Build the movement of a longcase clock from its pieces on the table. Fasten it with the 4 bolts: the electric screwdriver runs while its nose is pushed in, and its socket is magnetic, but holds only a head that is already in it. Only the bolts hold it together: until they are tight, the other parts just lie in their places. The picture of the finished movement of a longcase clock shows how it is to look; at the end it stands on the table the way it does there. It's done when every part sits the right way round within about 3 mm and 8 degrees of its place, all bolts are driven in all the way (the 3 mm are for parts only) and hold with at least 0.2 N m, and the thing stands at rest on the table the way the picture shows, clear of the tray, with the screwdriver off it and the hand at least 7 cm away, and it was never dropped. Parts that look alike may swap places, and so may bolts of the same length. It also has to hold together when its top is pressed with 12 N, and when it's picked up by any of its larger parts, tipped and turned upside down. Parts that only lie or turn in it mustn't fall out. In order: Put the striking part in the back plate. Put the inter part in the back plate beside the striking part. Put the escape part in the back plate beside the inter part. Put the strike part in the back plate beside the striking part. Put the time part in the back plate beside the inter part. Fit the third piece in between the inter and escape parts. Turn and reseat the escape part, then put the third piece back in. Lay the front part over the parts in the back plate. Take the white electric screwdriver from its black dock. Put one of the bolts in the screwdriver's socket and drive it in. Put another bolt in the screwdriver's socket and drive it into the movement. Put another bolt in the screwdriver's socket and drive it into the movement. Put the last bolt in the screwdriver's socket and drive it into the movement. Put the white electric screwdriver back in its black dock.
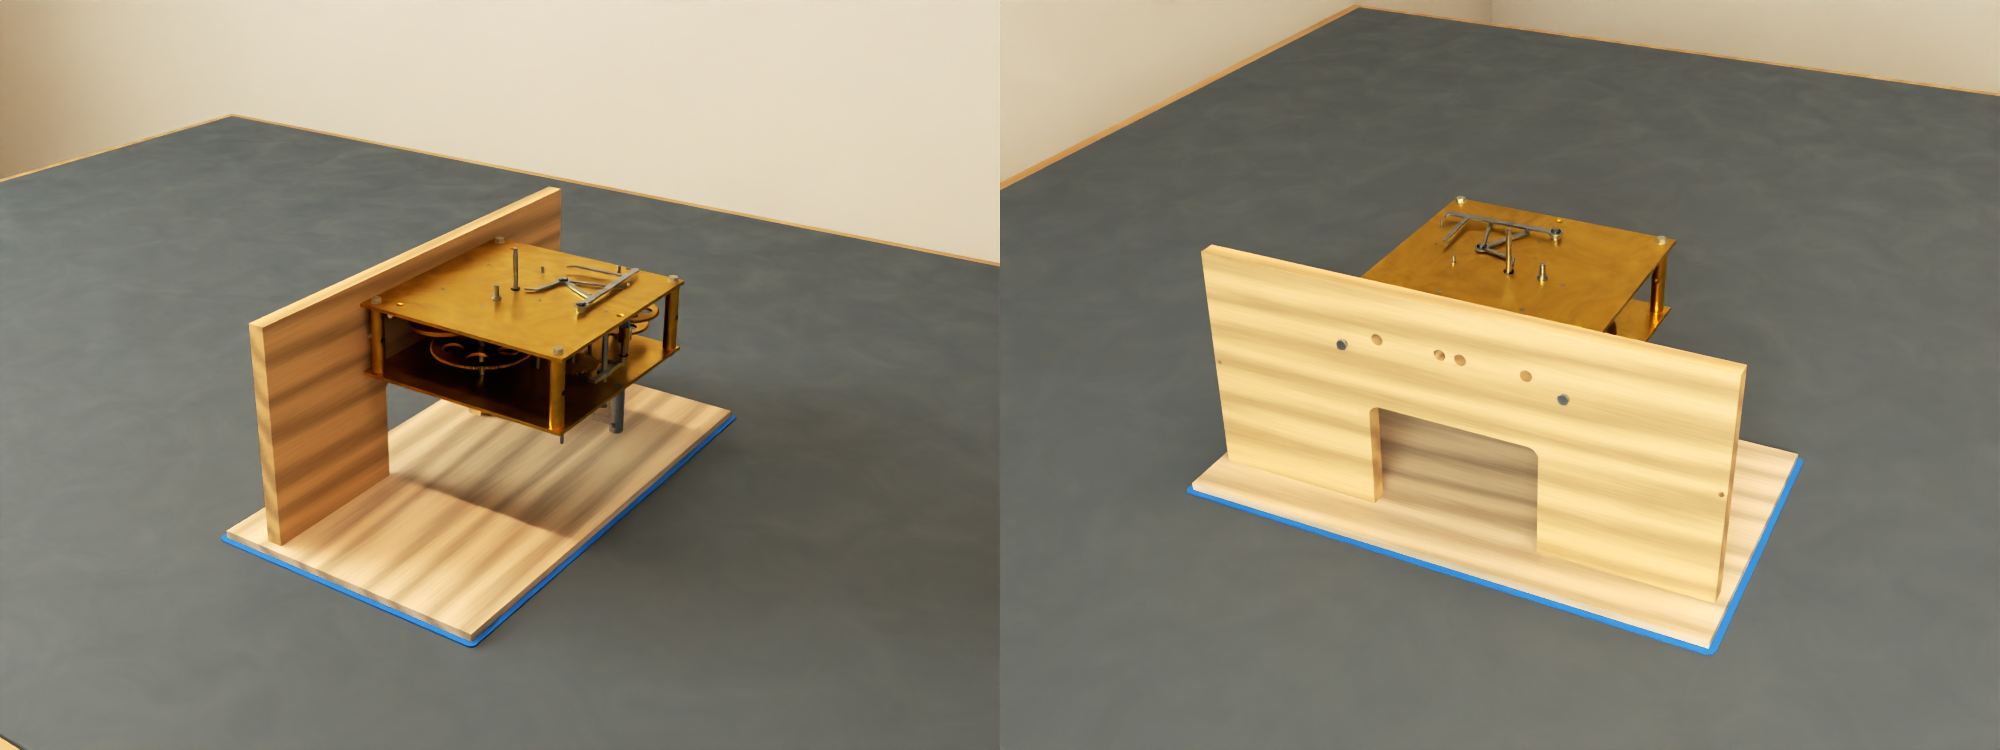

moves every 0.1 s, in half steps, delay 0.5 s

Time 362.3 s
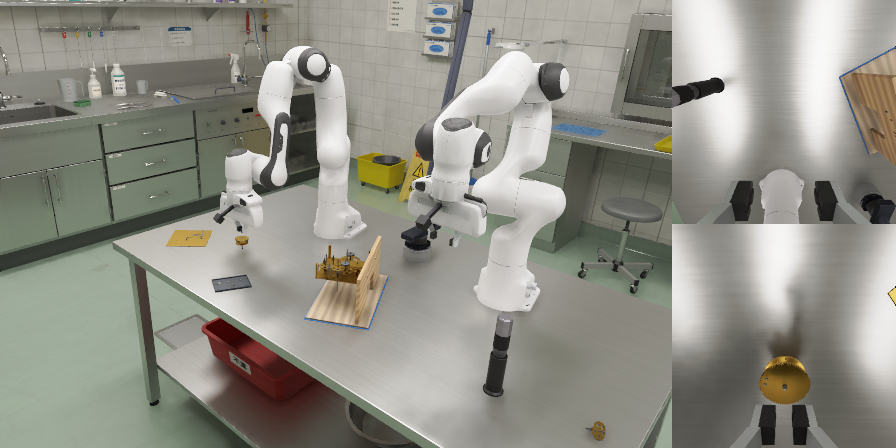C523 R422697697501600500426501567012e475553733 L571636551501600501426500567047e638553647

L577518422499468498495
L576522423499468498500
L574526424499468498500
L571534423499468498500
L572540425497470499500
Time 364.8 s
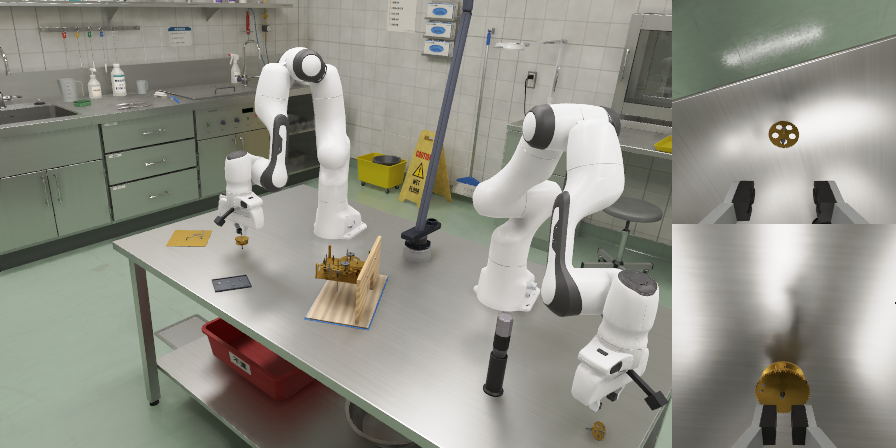C523 R422698697501600500423501563011e472554734 L645692476501600501415501447045e640567567

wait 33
R500504500
R501512497501498502500
R501518497
R500520500
R499514503
R500506500
R500502500
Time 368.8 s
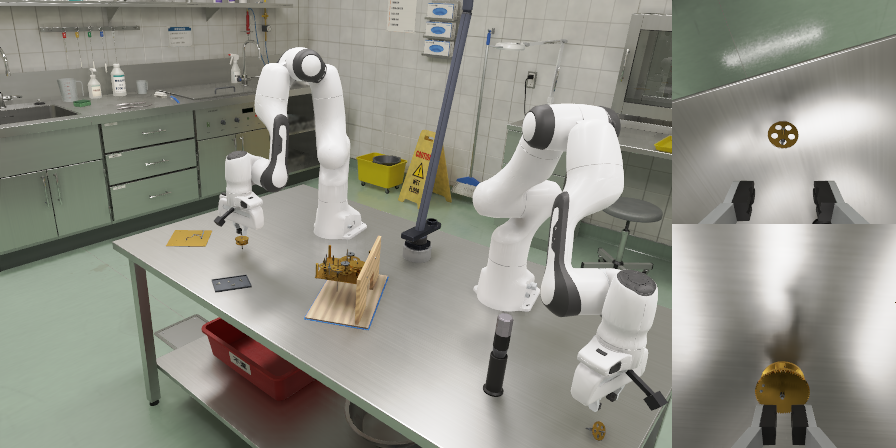C523 R421698697501600500423501564011e472555734 L645692476501600501415501447045e640567567

hold
hold
hold
hold
R500502500
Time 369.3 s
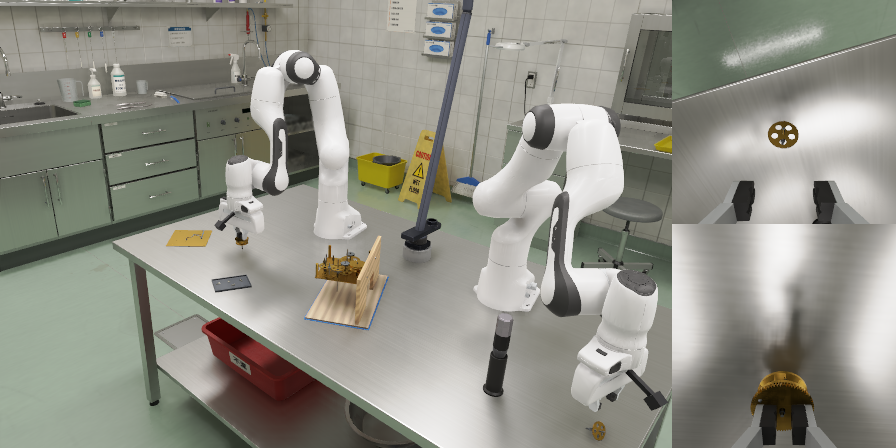C523 R422702697500600501422500563011e467557733 L645692477501600501415501447045e640567567

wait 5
R500502500500500500489
hold
hold
hold
R501502502
hold
hold
